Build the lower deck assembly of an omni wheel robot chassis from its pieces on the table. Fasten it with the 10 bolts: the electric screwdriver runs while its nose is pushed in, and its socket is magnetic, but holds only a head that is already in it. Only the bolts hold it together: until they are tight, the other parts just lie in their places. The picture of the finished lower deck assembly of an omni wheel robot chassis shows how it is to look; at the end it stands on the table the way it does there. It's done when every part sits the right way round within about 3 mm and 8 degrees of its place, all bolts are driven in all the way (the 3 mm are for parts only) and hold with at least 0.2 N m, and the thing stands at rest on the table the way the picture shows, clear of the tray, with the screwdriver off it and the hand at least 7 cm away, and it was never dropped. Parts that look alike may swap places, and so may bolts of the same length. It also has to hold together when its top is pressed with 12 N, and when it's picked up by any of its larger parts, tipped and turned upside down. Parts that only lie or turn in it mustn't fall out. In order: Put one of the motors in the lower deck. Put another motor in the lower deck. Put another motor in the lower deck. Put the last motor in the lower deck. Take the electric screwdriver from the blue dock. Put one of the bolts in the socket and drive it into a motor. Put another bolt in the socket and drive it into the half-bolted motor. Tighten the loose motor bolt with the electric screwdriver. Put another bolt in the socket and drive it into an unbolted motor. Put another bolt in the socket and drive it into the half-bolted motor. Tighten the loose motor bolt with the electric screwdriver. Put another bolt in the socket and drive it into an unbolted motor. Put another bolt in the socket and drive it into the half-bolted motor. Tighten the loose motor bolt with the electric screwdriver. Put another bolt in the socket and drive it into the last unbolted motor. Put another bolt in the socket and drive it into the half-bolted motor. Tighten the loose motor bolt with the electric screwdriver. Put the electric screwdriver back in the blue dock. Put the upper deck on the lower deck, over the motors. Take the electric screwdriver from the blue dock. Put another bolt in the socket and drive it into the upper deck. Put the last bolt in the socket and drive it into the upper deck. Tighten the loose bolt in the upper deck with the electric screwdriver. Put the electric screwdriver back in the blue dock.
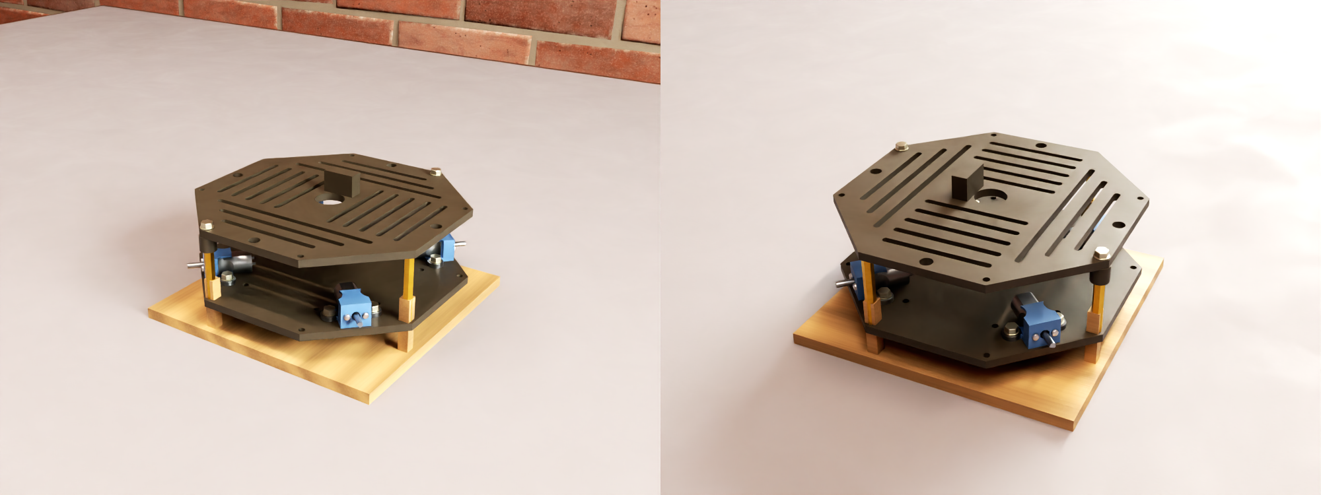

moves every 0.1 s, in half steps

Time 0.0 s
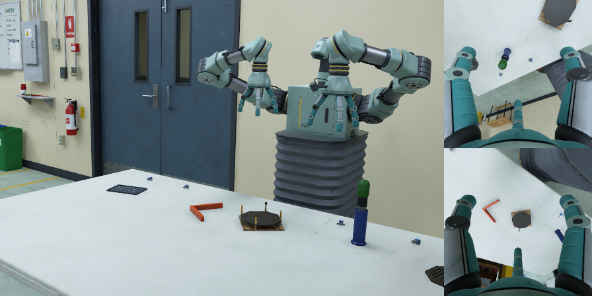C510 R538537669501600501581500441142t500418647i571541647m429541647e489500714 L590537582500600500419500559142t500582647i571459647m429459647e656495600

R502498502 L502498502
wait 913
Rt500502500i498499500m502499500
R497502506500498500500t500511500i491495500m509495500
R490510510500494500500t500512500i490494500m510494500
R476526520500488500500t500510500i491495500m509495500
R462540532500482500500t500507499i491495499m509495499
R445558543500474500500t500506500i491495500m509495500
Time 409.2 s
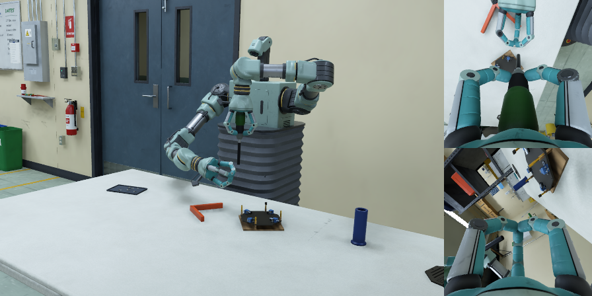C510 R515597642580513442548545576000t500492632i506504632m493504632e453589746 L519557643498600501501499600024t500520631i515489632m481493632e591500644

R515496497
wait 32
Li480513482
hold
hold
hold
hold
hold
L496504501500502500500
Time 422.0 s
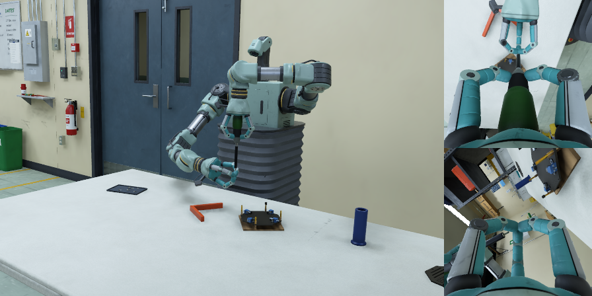C510 R517596641580511442547549574000t500492632i506504632m494503632e455590746 L516560642498600501505499600024t500520631i515489632m481492632e588501643

hold
hold
hold
hold
hold
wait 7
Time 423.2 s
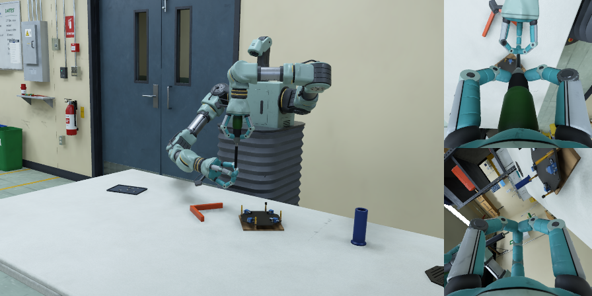C510 R517596641580511442547549574000t500492632i506504632m494503632e455590746 L516560642498600501505499600024t500520631i515489632m481492632e588501643

L502494502
Rt500501499i498498498m502499499 L502490502
Rt500497500i503501500m497502500 L504488501500498500500
Rt500494500i505502500m495504500 L514492492500494500500
R497498506m495503500 L526500480498488500500
R488498508504500501500m497502501 L545516464498480502500
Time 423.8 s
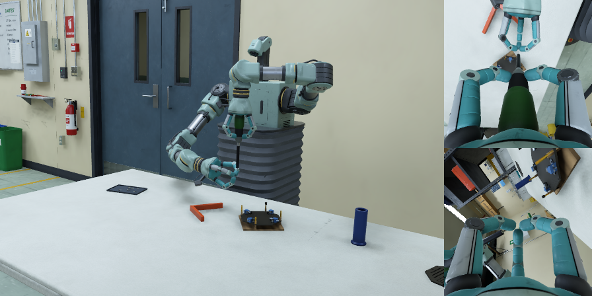C510 R517596642580511442547549574008t500487632i510506632m490506632e455590746 L519560640498600501501499600024t500520631i515489632m481492632e590501643

R475500516512502502500 L560532450498474502500
R453504526524504504500 L573550436498468502500
R432508536533506506500 L578560427498464502500
R408512548543508508500 L581566421495462503500
R392514560552510507500 L583568422495462503500
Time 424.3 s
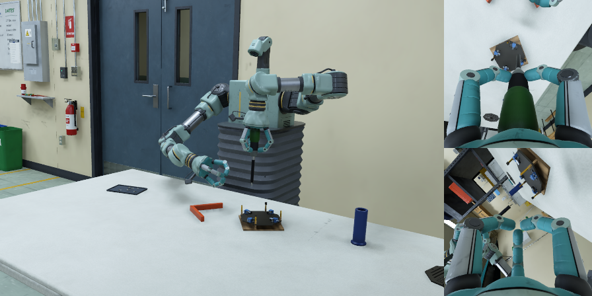C510 R505599647578525442548535580010t500487632i511506632m489506633e445585750 L533571626496600499479501598024t500520631i515489632m481492632e603508642

R381514564555514508500 L585570424495462503500
R378514565557516510500 L584572428498462502500
R376512565557518510500 L579570433497464504500
R377512563557520512500 L572568440498468502500
R379512563555522512500 L558562450498474502500
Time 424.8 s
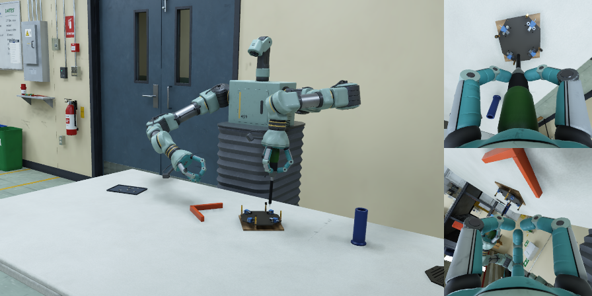C510 R481603659569551448557507582010t500487632i511506632m489506633e429569759 L548586611495600496456501590024t500520631i515489632m481493632e616518642

R381514564554524514500 L543554463498482502500
R379516561552526514500 L524540478498488502500
R379516559552528516500 L512524490
R380516557550530515500
R382514556550530517500
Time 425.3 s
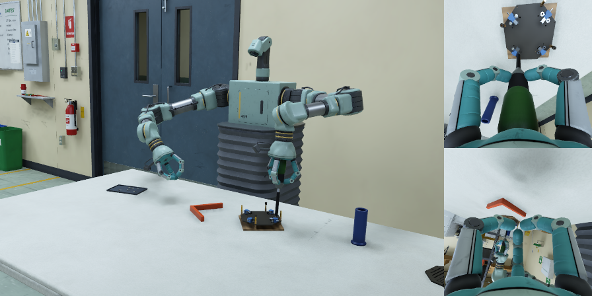C510 R457608671554573459571485569010t500487632i511506632m489506633e421555766 L553593607494600495450502586024t500520631i515489632m481493632e618523643

R382514556547532519500 L500498502
R384514558545534520500
R383516560543536520500 L499496504
R385516562543538522500
R383516564540540524500
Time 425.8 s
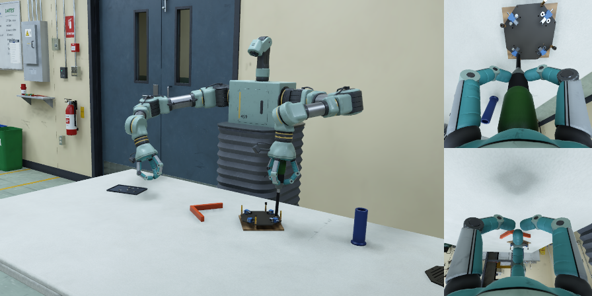C510 R433612683536590474587478544010t500487632i511506632m489506633e418545768 L552593607494600495450502586024t500520631i515489632m481493632e618523642

R383514564538540525500
R383516564536542527500
R381516564535542529500
R383518562533542528500
R388520559530540528500
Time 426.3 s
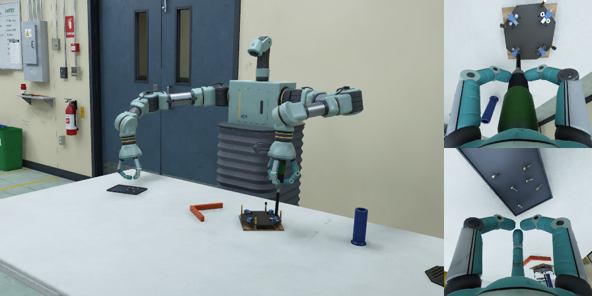C510 R409616695513599490598488513010t500487632i511506632m489506633e417539769 L552593607494600495450502586024t500520631i515489632m481493632e618523642

R402520549524534525500
R421522541520528522500
R448518527513520517500 Lm524509482
R470512517508512510500
R486506510 Li480513483
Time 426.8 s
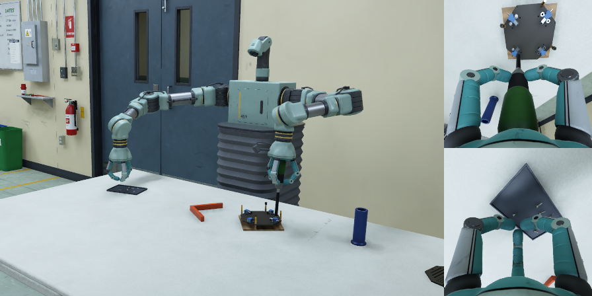C510 R395620702501600500600499496010t500487632i511506632m489506633e418539767 L552593607494600495450502586024t500520631i515489632m481492632e618523642

R495502505502502502500
Lm523510482
hold
hold
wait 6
Li480512483
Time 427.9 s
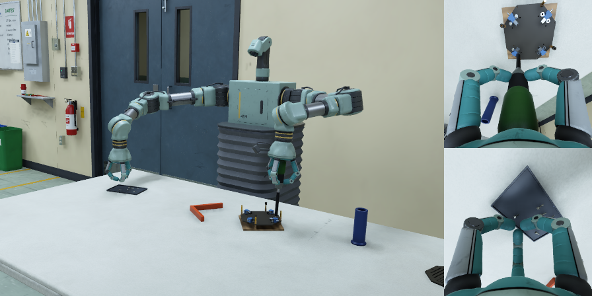C510 R395621702500600501600500495010t500487632i511506632m489506633e418539766 L552593607494600495450502586024t500520631i515489632m481492632e618523642

hold
hold
hold
hold
hold
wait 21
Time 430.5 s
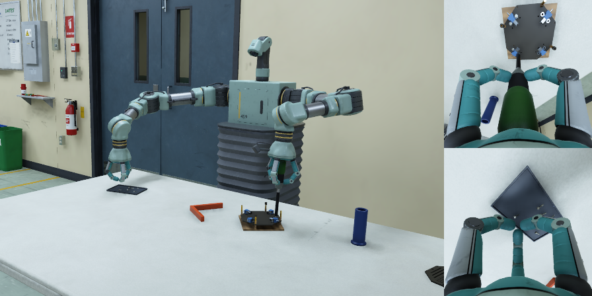C510 R395621702500600501600500495010t500487632i511506632m489506633e418539766 L552593607494600495450502586024t500520631i515489632m481492632e618523643

hold
L502496502
L502498502
L502500502
L502500502
hold
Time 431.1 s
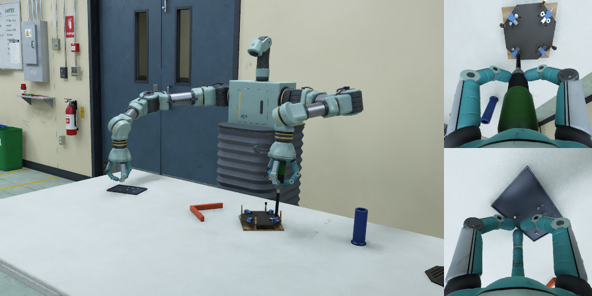C510 R395621702500600501600500495010t500487632i511506632m489506633e418539766 L552594607494600495450502586024t500520631i515489632m481492632e618523642

L500498502
L500498502
L500500502
L500502502
L502504502
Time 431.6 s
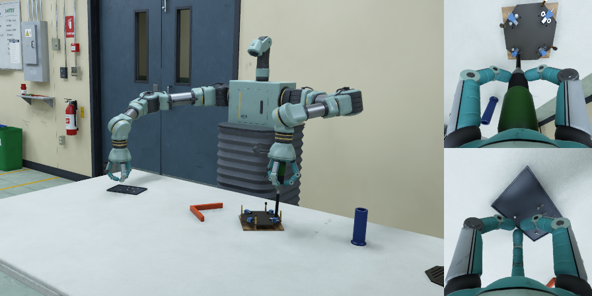C510 R395621702500600501600500495010t500487632i511506632m489506633e418539766 L552595607494600495450502586024t500520631i515489632m481492632e618524642

hold
L501500504
hold
hold
L502496502
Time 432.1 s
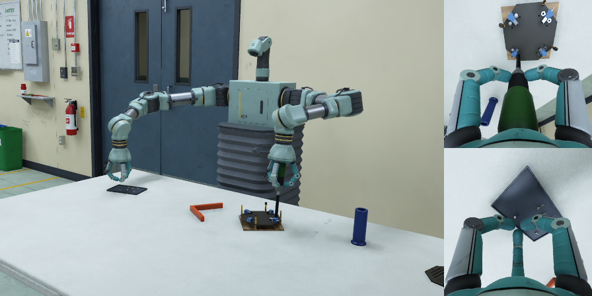C510 R395621702500600501600500495010t500487632i511506632m489506633e418539766 L552596607494600495450502586024t500520631i515489632m481492632e618524642

hold
hold
hold
hold
hold
L502496500
